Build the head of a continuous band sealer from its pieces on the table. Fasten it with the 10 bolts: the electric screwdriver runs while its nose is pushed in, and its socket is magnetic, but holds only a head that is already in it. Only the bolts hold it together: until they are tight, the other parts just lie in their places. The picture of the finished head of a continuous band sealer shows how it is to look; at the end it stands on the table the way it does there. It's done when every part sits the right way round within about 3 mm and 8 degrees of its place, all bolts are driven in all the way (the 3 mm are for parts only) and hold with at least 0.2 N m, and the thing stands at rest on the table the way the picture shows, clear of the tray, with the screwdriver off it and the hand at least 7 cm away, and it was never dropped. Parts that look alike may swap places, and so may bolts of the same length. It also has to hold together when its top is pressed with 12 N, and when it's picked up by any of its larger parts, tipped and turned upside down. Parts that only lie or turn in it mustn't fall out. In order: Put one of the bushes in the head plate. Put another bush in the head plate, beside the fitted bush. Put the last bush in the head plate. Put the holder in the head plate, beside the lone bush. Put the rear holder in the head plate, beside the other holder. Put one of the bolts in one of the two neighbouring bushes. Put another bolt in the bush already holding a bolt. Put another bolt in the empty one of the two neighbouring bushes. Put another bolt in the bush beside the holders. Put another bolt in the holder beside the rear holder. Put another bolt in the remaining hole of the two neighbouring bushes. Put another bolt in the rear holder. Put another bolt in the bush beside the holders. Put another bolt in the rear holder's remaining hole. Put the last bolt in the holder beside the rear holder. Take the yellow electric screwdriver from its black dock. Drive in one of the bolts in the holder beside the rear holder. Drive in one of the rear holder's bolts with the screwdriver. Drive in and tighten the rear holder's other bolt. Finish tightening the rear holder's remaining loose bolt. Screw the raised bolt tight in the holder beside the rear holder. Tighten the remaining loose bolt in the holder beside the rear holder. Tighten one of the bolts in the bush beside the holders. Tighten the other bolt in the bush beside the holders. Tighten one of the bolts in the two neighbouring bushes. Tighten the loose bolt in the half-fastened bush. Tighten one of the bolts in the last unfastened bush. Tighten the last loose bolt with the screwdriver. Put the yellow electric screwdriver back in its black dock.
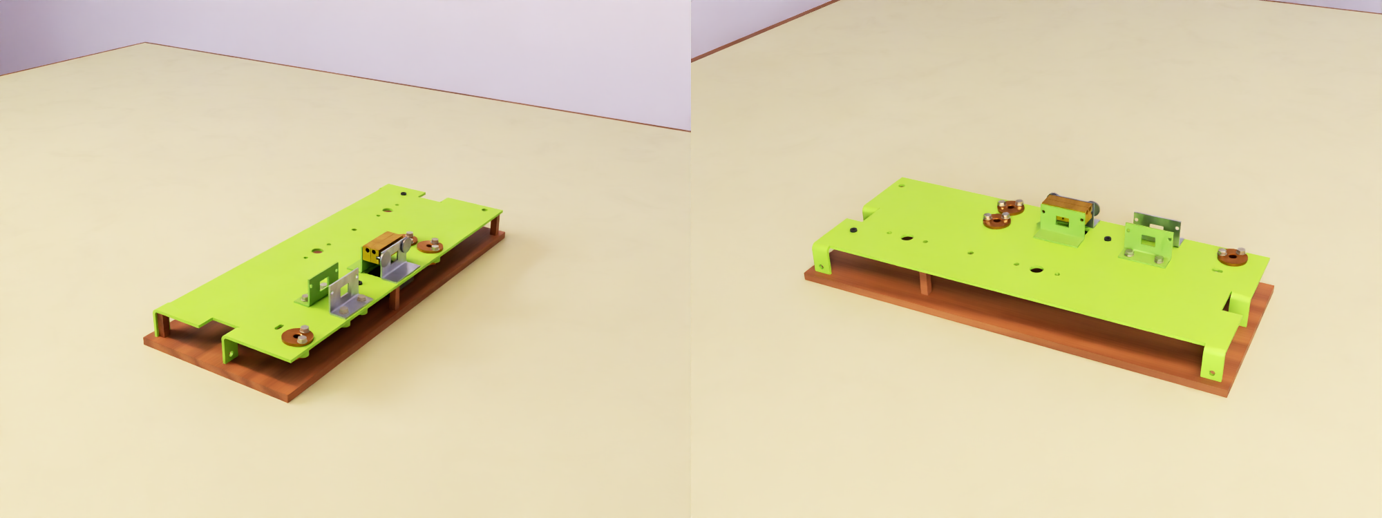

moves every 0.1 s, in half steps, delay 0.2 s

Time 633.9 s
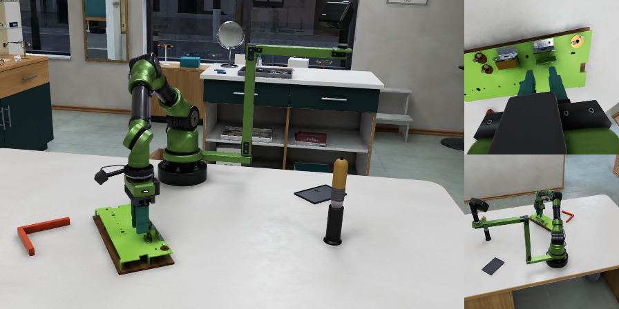C519 R452645523500600500543500410027e445557594

hold
hold
hold
hold
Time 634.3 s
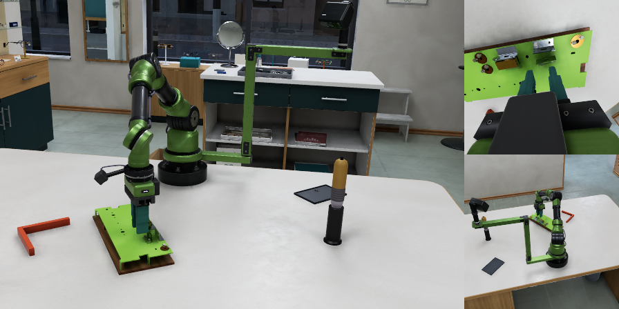C519 R452645523500600500543500410027e445557594

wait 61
R500498500
R503490500
R510482503500496500500
R529480509500488500500
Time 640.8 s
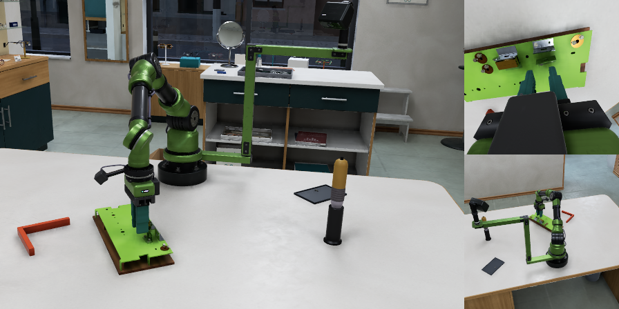C519 R452645523500600500543500410027e445557594

R551486517500480500500
R573494523500474500500
R586500529500468500500
R589504535500466500500
